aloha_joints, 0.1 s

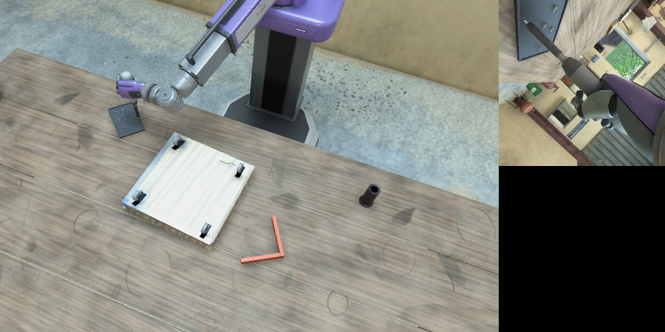R joints 18 69 135 -85 -80 12, 525 -395 169, -73 -68 -4, 67 -71 -19, 0, tips 35 65 102, 19 32 74, 6 29 74, -9 26 69, -20 27 70. Torso joints 690. Base. Camera 1275 283 1107, -51 -14 -85, -35 94 5
[0.320, 1.211, 0.135, -1.483, -1.388, 0.215, 0.00, 0.035, 0.065, 0.102, 0.019, 0.032, 0.074, 0.006, 0.029, 0.074, -0.009, 0.026, 0.069, -0.020, 0.027, 0.070, 0.690, 0.000, 0.000, 0.000]

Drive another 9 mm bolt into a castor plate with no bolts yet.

[0.321, 1.213, 0.134, -1.478, -1.386, 0.216, 0.00, 0.034, 0.067, 0.101, 0.019, 0.032, 0.073, 0.005, 0.029, 0.074, -0.008, 0.028, 0.051, -0.018, 0.026, 0.050, 0.690, 0.000, 0.000, 0.000]
